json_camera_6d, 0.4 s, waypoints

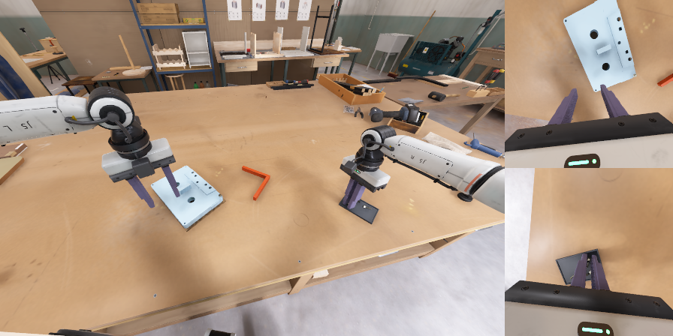R 350 126 608, 4 80 59, -35 -55 76, 11. L -251 82 477, 0 73 68, 85 -36 39, 58. Base. Camera 525, 0 -73 -68
{"right": {"position": [0.350, 0.126, 0.608], "rotation": [-0.936, 0.242, -0.257, -0.350, -0.545, 0.762], "gripper": 0.011}, "left": {"position": [-0.251, 0.082, 0.477], "rotation": [-0.531, -0.580, 0.618, 0.848, -0.361, 0.389], "gripper": 0.058}, "base": [0.000, 0.000, 0.000]}

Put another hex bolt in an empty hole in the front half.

{"right": {"position": [0.349, 0.072, 0.557], "rotation": [-0.936, 0.242, -0.257, -0.350, -0.546, 0.761], "gripper": 0.007}, "left": {"position": [-0.251, 0.082, 0.477], "rotation": [-0.531, -0.580, 0.618, 0.848, -0.361, 0.389], "gripper": 0.058}, "base": [0.000, 0.000, 0.000]}
